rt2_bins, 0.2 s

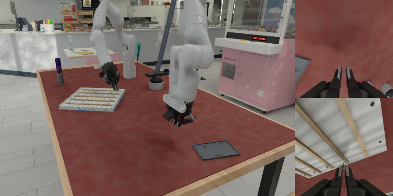R 312 49 70, -18 39 -90, -91 -42 0, 6. L 256 612 82, -12 -39 -91, 37 -87 32, 11. Camera 730 1251 489, -44 -82 -36, -88 47 0

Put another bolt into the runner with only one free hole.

0 128 128 128 128 128 128 255 114 149 125 145 143 164 224
